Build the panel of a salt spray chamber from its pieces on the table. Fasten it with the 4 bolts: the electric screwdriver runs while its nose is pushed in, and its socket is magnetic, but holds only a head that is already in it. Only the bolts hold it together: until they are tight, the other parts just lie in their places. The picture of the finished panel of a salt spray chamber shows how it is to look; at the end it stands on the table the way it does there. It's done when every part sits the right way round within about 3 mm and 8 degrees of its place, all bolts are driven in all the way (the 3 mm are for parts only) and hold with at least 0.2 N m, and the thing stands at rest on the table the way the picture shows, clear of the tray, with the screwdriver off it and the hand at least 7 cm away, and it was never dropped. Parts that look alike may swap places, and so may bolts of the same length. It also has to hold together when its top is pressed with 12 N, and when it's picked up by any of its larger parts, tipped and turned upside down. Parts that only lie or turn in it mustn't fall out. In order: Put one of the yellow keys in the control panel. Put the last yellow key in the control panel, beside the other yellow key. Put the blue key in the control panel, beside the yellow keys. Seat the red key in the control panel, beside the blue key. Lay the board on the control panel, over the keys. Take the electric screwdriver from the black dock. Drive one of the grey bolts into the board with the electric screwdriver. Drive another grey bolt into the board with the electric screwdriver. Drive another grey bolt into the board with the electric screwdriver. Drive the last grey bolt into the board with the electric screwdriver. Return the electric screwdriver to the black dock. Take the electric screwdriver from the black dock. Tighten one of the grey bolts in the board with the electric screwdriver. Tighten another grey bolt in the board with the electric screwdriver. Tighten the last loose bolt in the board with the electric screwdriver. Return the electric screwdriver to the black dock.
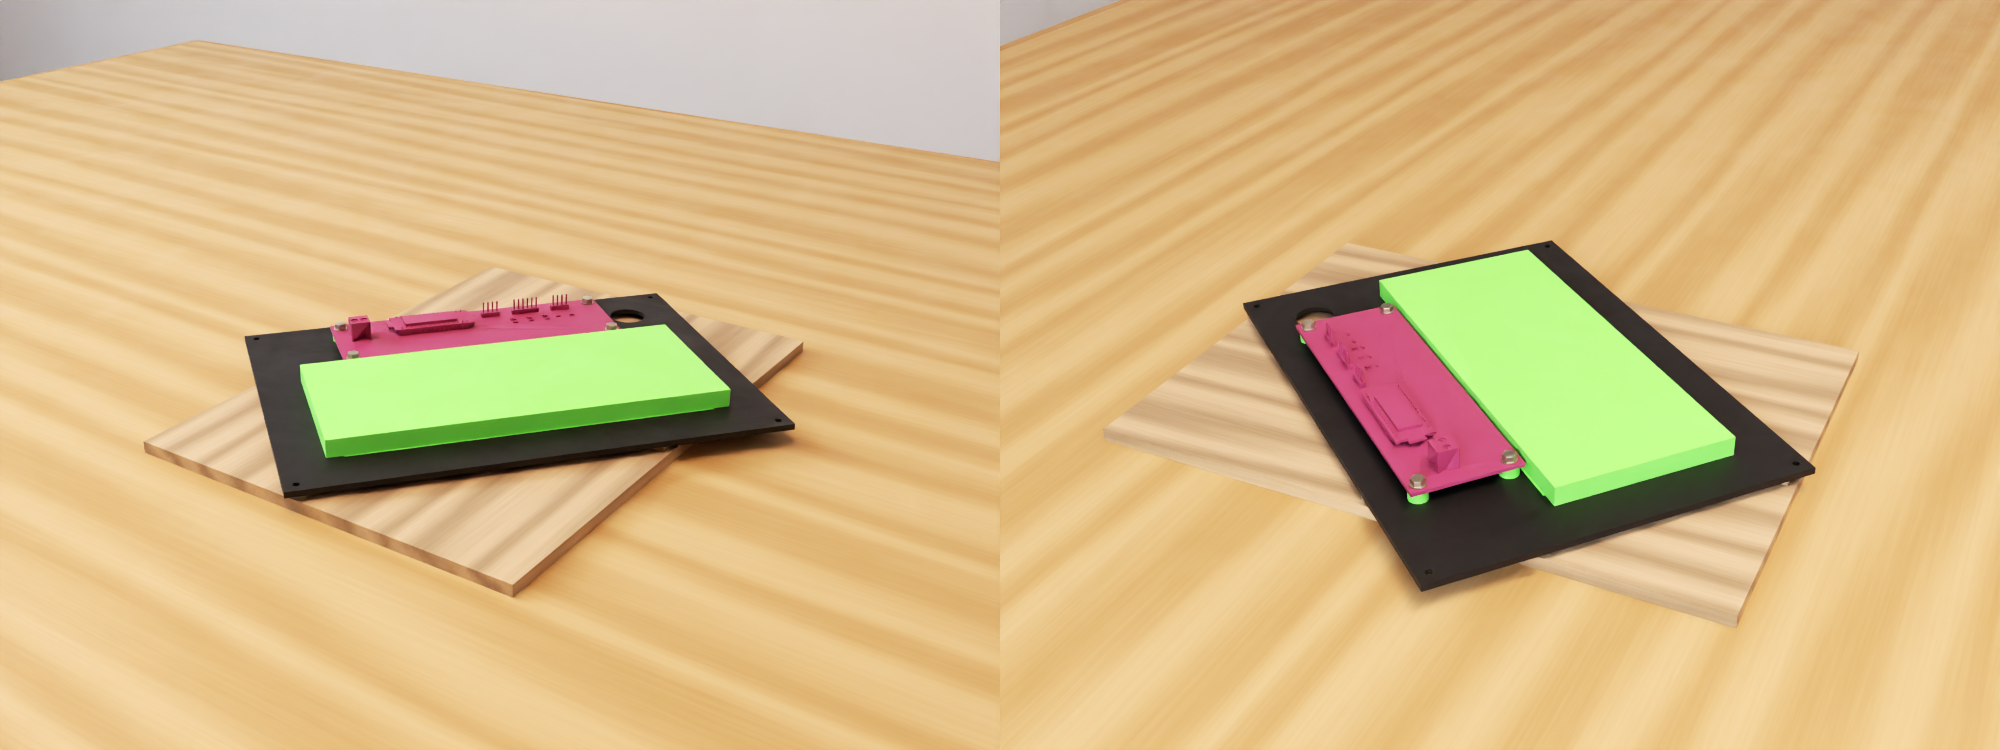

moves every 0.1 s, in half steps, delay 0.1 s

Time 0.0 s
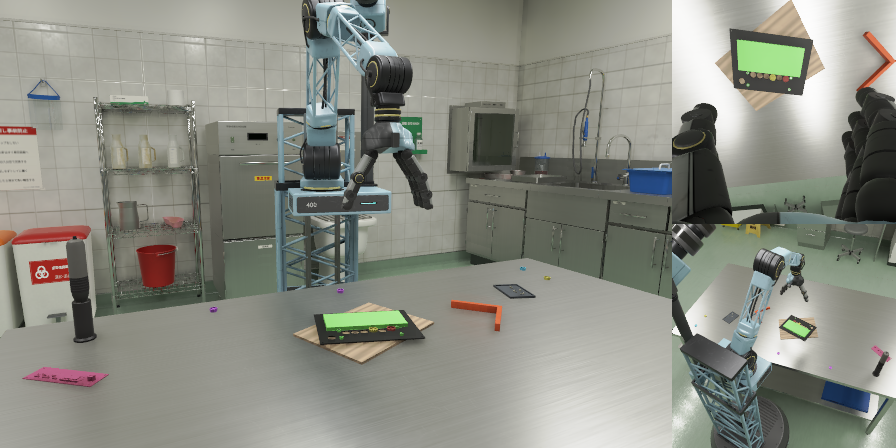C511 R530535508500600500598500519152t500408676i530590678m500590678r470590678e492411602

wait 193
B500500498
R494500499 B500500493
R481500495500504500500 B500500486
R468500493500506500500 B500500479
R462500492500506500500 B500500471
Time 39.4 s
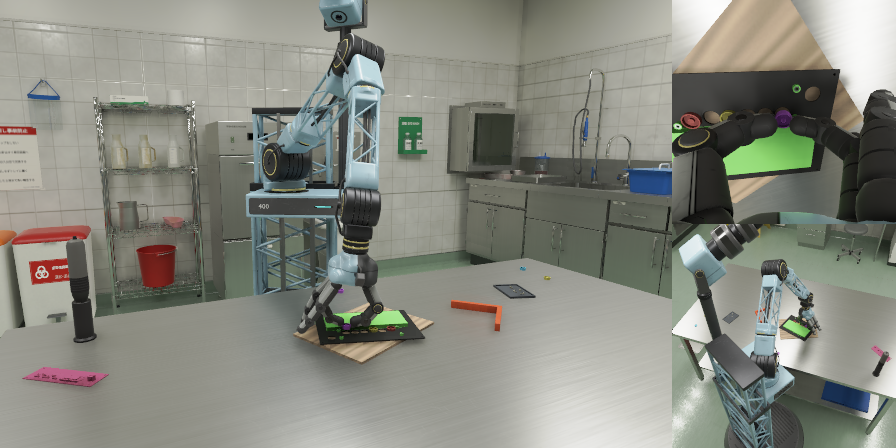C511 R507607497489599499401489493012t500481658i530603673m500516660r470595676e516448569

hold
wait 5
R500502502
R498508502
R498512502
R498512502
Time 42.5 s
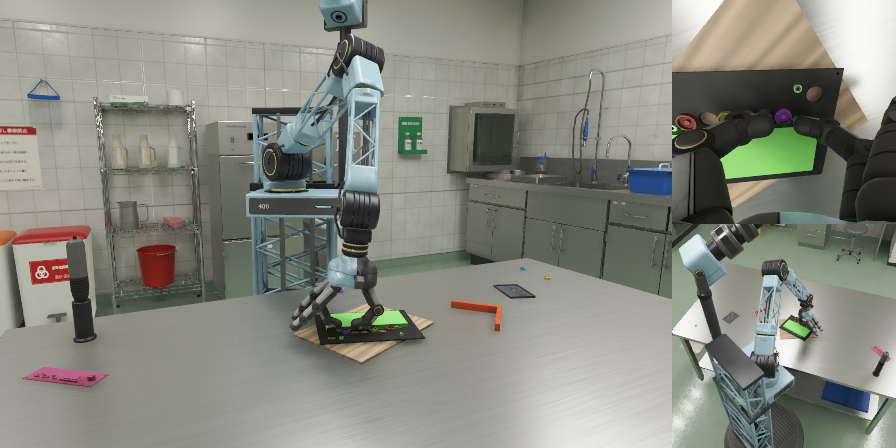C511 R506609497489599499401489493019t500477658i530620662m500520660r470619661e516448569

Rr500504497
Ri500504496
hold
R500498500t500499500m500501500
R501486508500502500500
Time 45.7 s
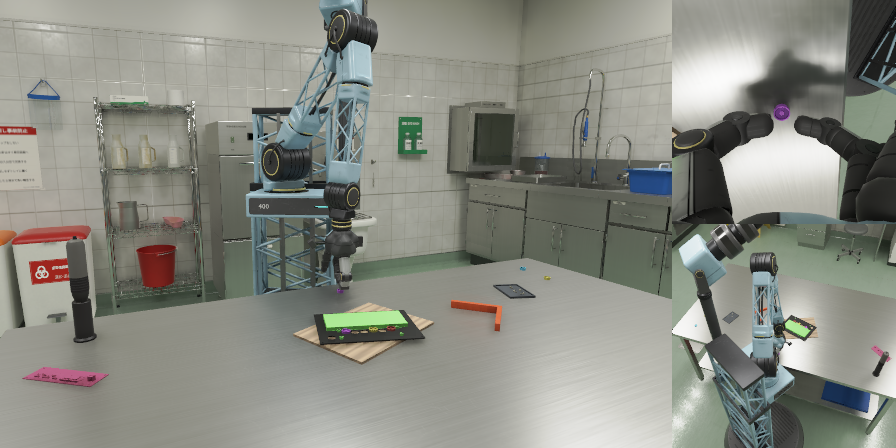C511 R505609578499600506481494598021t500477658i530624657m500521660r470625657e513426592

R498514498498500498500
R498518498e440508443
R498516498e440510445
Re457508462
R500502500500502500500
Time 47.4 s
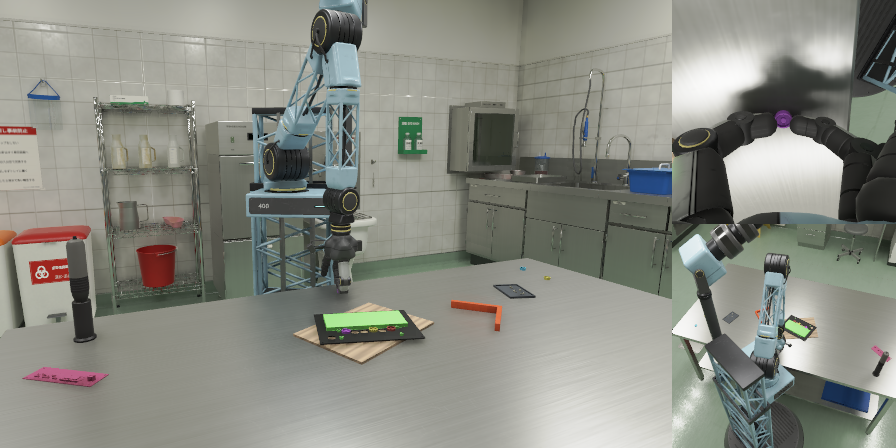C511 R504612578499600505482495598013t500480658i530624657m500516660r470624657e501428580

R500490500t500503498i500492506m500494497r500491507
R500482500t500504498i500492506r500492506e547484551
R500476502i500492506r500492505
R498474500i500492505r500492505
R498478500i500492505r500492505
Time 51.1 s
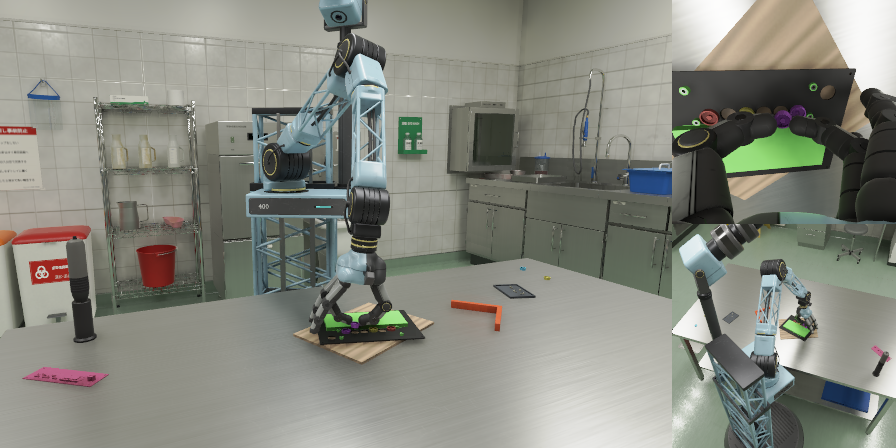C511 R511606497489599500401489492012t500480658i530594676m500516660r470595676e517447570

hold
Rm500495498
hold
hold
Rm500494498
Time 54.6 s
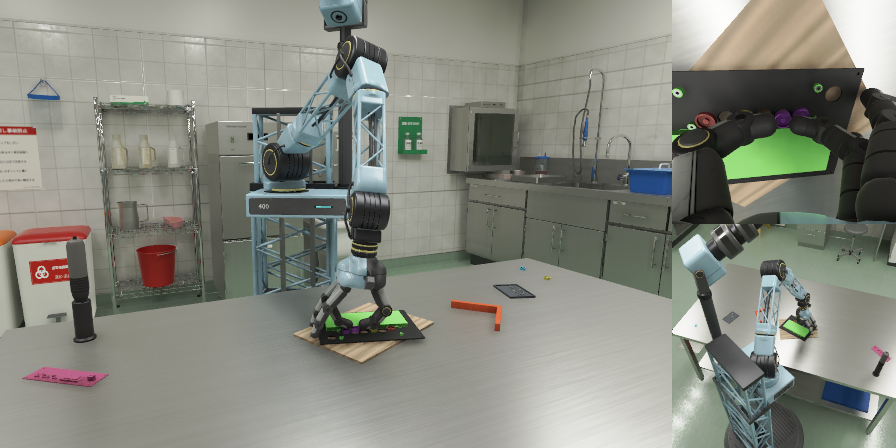C511 R512609498489599499401489492012t500480658i530594676m500516661r470595676e518449570

Rt500498500i500504498m500503500r500504498
Rt500497500i500515492m500505500r500515492
Rt500498500i500520489m500504499r500520489
Ri500520488r500520488
Ri500515489r500515489
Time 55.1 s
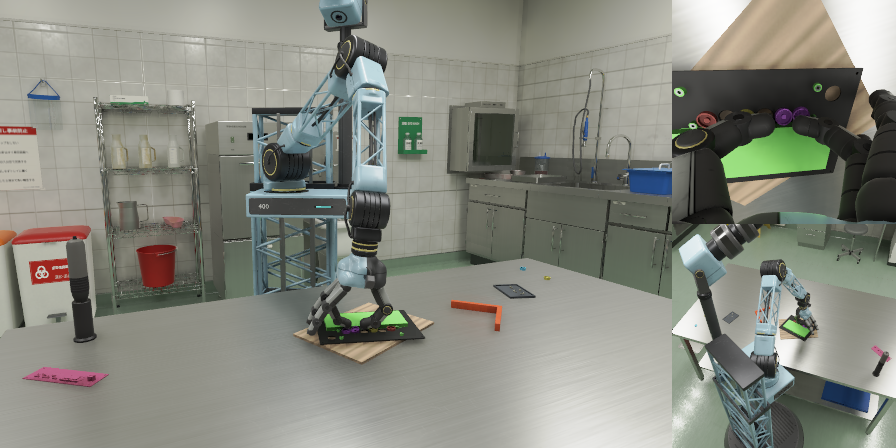C511 R512609498489599499401489492019t500478658i530606670m500520661r470606670e518448570

Ri500511491r500511491
hold
Ri500505496
Rr500502498
hold
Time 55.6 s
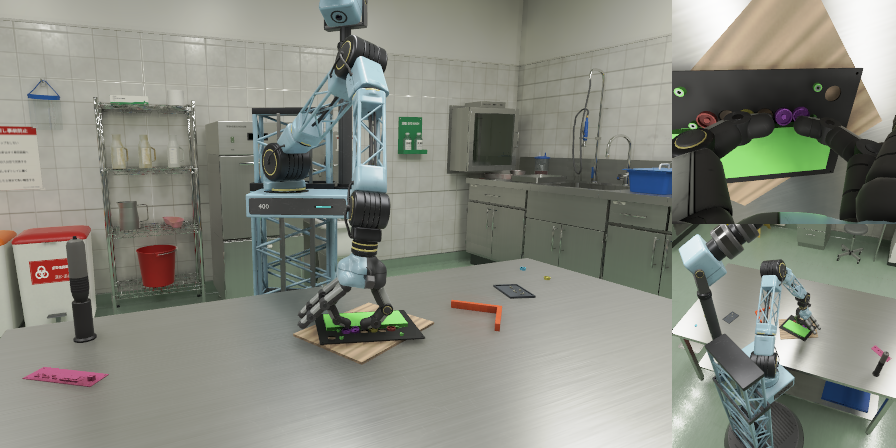C511 R512609498489599499401489492020t500477658i530624658m500521660r470623658e518448570

Rr500501499
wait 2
R498494500t500503500m500497500
R496486501502500498500t500505500m500495500
R492486501501500494500
R488496502501502492500t500500499m500499500
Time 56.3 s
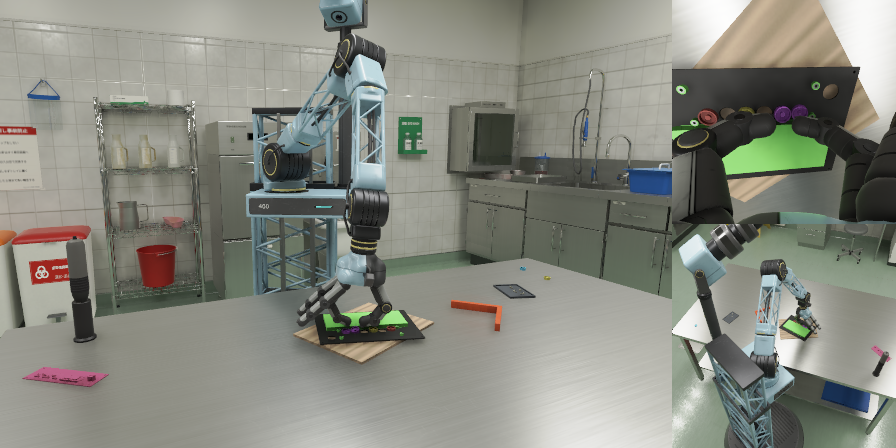C511 R511607498490600499401490492014t500480658i530625657m500518660r470625657e517447570

R490502502501500492500t500501499i500498502m500497498r500497503
Rt500503499i500493506m500495498r500493506
Rt500503499i500491507m500495498r500493506
Rt500503499i500491507r500492506
Rt500503499i500492506m500497499r500492506
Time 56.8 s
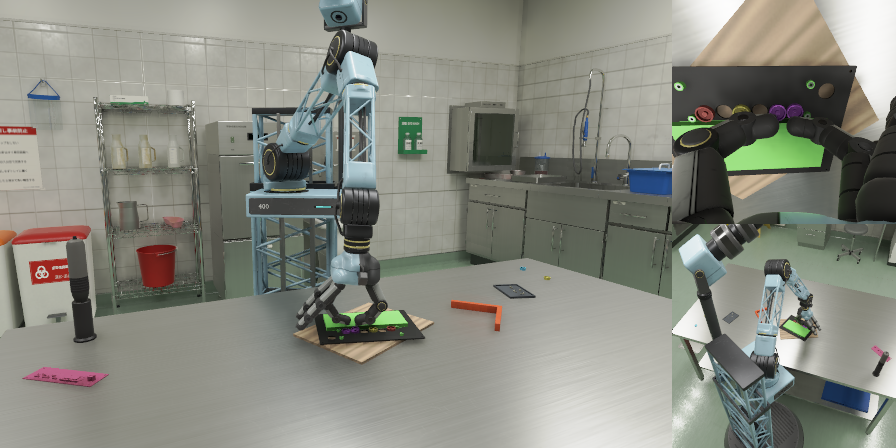C511 R510607498495600500400495492006t500483657i530617663m500513658r470619662e512445568

Rt500500501i500509493m500503502r500507494
R500502500
R500504500
R498506500
R498506500
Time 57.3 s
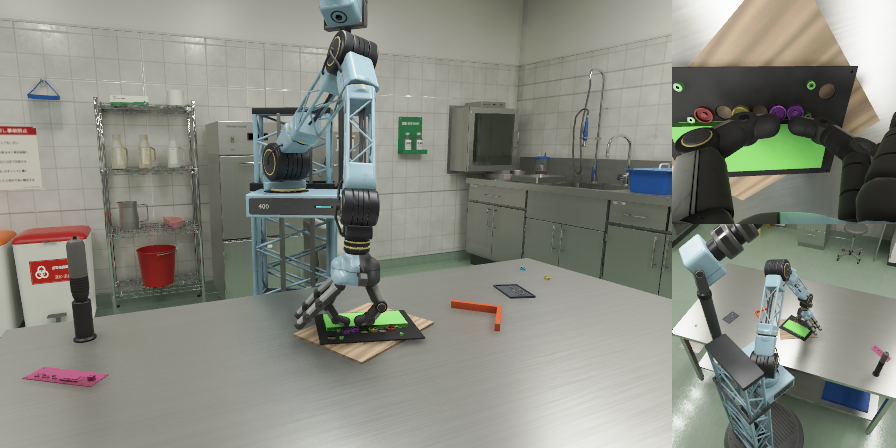C511 R510608498495600500400495492008t500484657i530624658m500515660r470624658e512446568

R498506502
R500504502
R500504500
R498504498
R498504500
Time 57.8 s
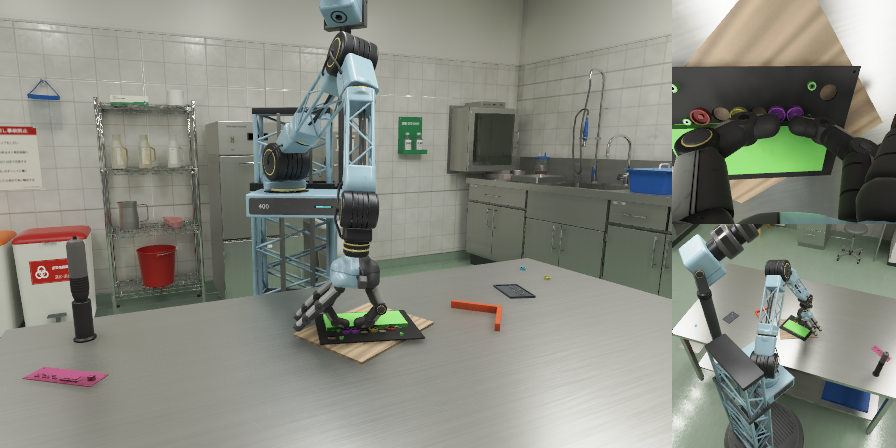C511 R510609499495600500400495492008t500483657i530625657m500515660r470624657e512447567

hold
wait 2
Rt500499501
R502494500t500495501m500504501
R506484499t500490501m500507500
R510480496t500492500
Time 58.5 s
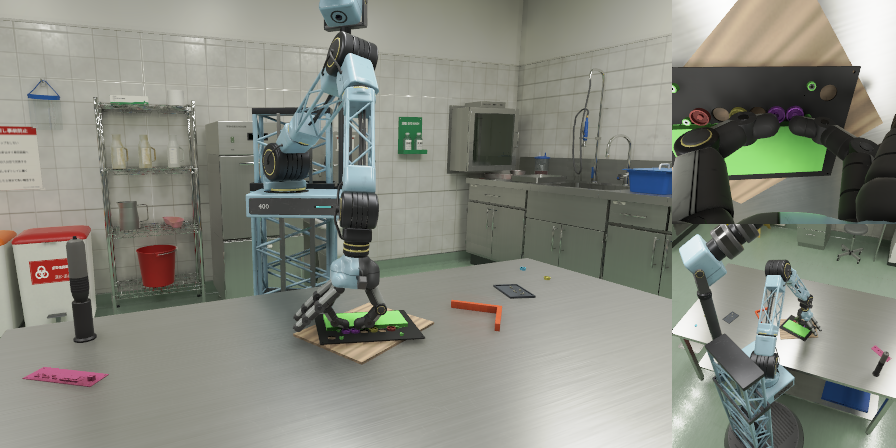C511 R510609499495600500400495492009t500483658i530625657m500515660r470624657e512447567

R512482496t500496500m500504500
R508490497
R504496499
hold
hold
hold
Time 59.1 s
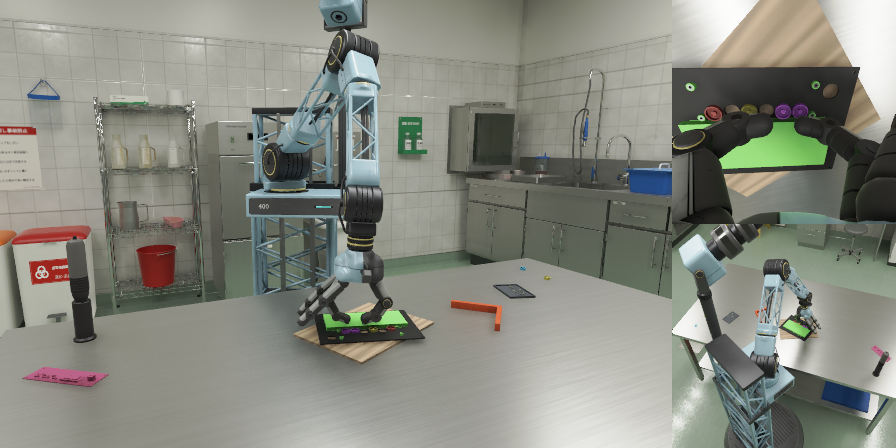C511 R512606498495600500400495492022t500476658i530625657m500521660r470624657e513445569

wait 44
R504498501
R520494509500494500500
R541488518500486500500
R567482528500478498500
R582480533502474498500
R591482538502470500500
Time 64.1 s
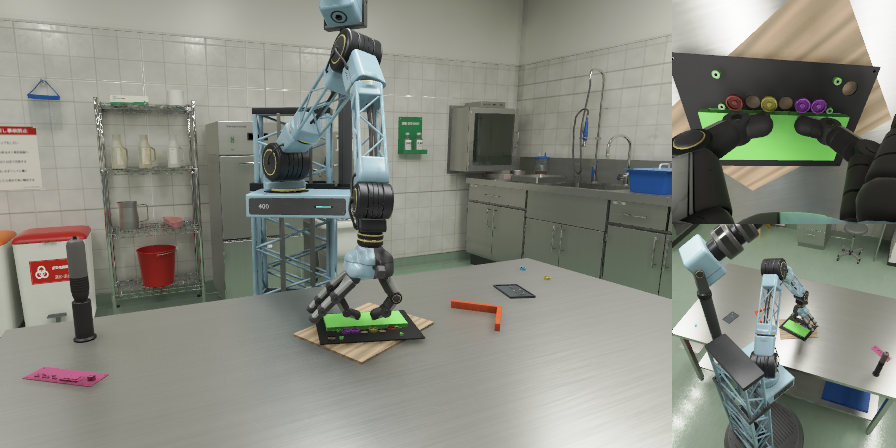C511 R520603501495600499402495483022t500476658i530625657m500521660r470624657e515443573

R592488542500470500500
R594490544500470500500
R592490546502470500500
R592490546502470498500
R592490546500470498500
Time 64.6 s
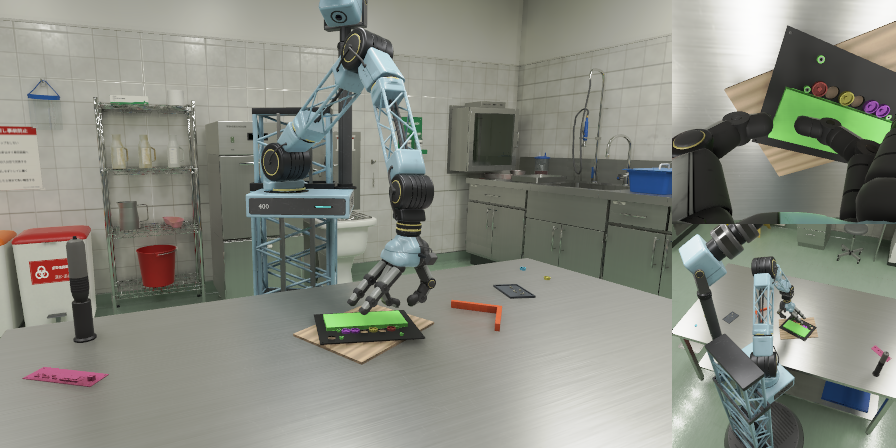C511 R544600513496600499410495457022t500476658i530625657m500521660r470624657e524441582

R592492546500470498500
R593494548500470500500
R591496550502470500500
R589496550500470500500
R589498549500472498500
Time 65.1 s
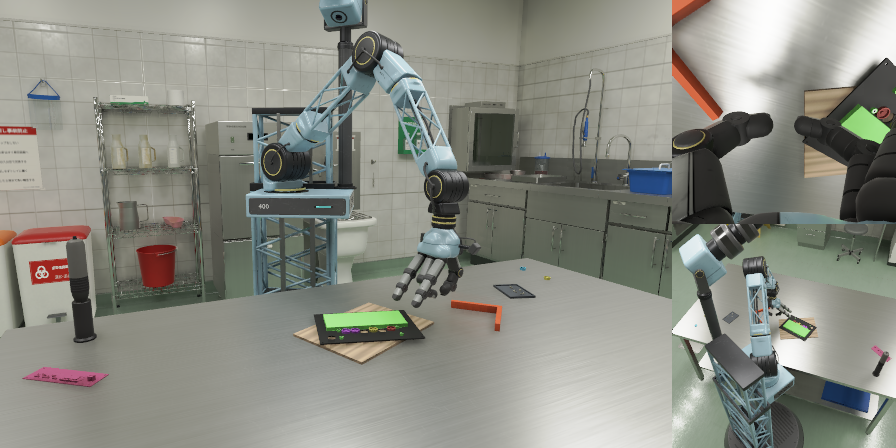C511 R566598524496600498423496436022t500476658i530625657m500521660r470624657e532441591

R591498552500472498500
R591498552502472500500
R587498553500472500500
R588500555500472498500
R586498559500472498500
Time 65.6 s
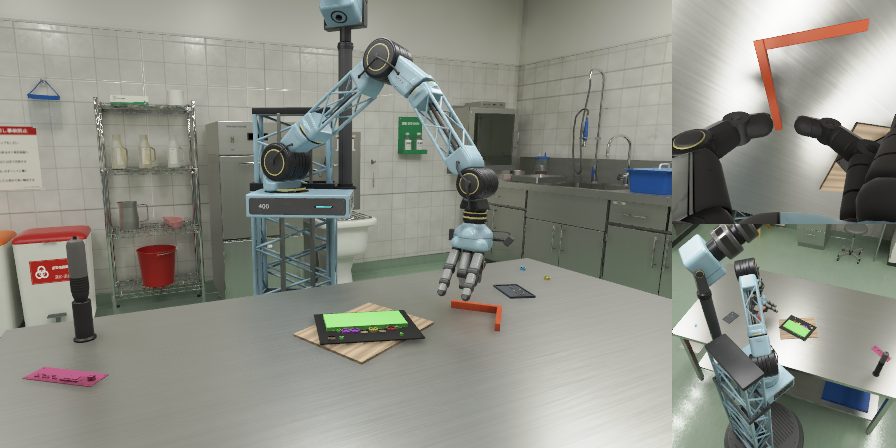C511 R592598539497600497445496416022t500476658i530625657m500521660r470624657e541444598

R586500557500472500500
R586502559500472500500
R583502560500472500500
R581502560500472498500
R581504562500472498500
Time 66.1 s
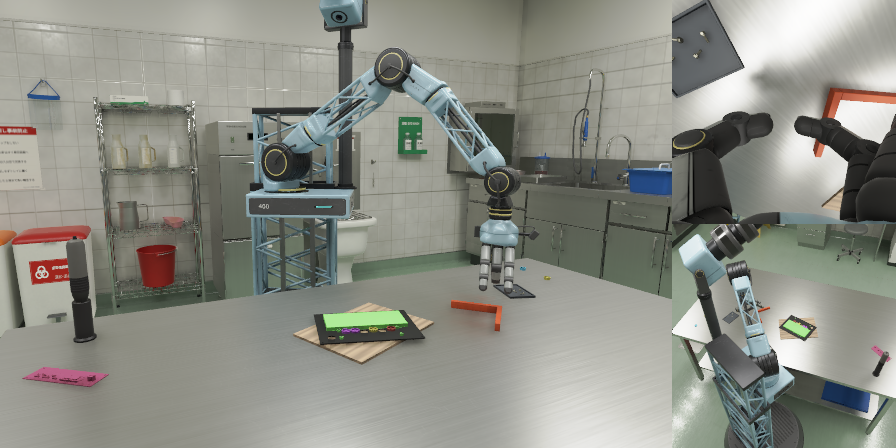C511 R615598555498600497469496405022t500476658i530625657m500521660r470624657e549449606

R583508562500472498500
R583506564500472498500
R580508566500472500500
R582508568500474500500
R582508568500474498500
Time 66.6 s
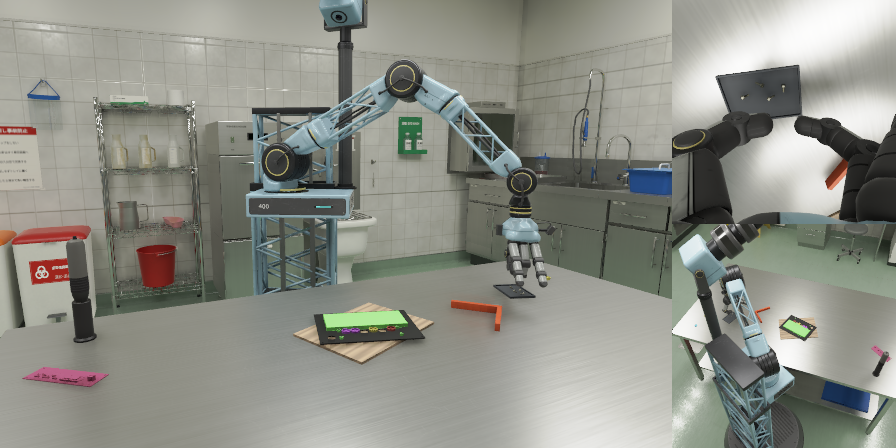C511 R635599570499600496492496400022t500476658i530625657m500521660r470624657e558456613

R580504568500472498500
R576502571500472498500
R577506573500474498500
R577510575500474498500
R575510575500472498500
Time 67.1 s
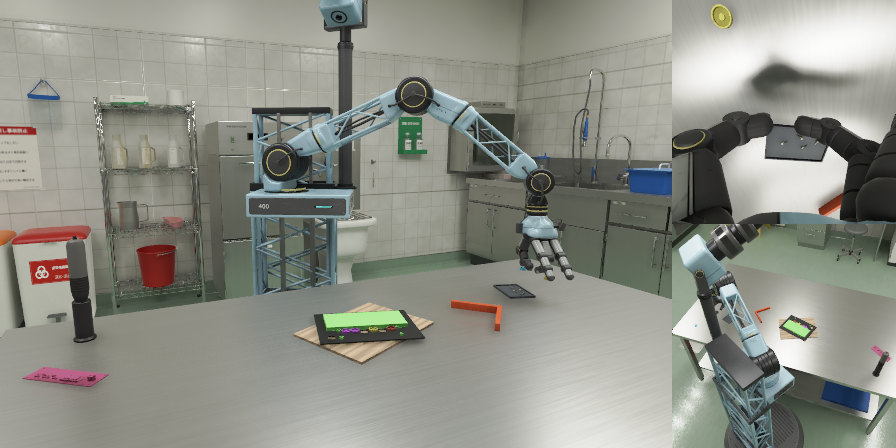C511 R658601590500600496519496402022t500476658i530625657m500521660r470624657e566467621

R572510571498472498500
R569514566500476498500
R560522555500480498500
R533528531500488498500
R510528513500494498500
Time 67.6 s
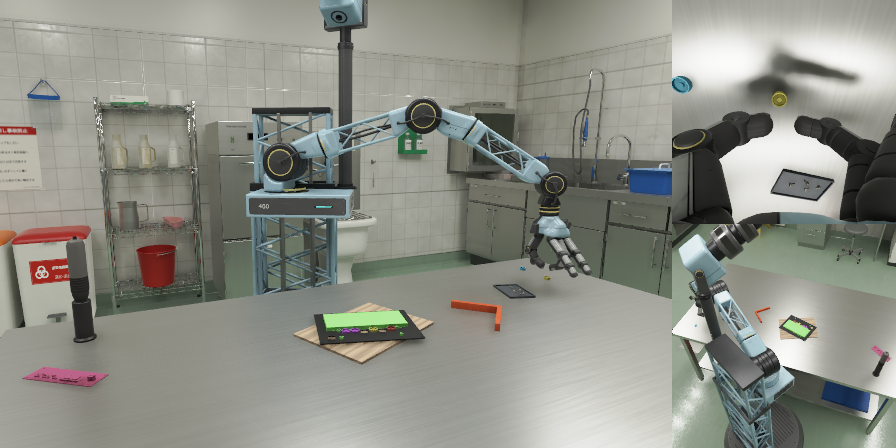C511 R675604607502600496539495408022t500476658i530625657m500521660r470624657e574482629

R500516500
hold
R500498500
hold
hold
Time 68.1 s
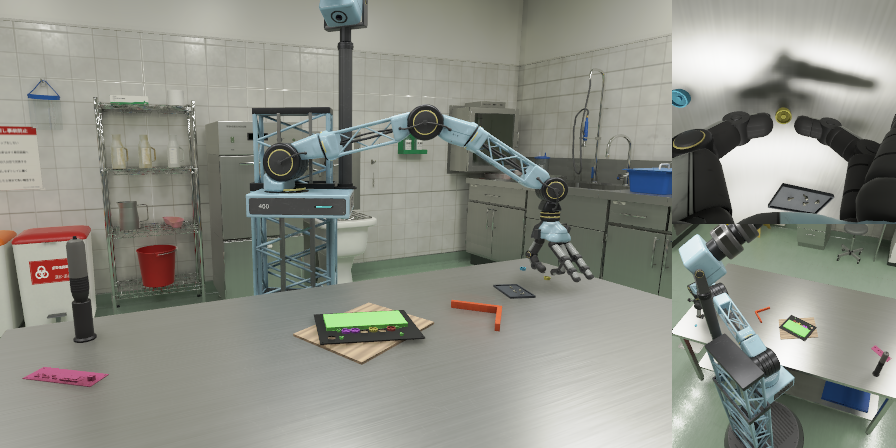C511 R678609610502600495543495410022t500476658i530625657m500521660r470624657e575486630

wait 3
R498500500
R496506499
R495514497
R495518497
R497516496
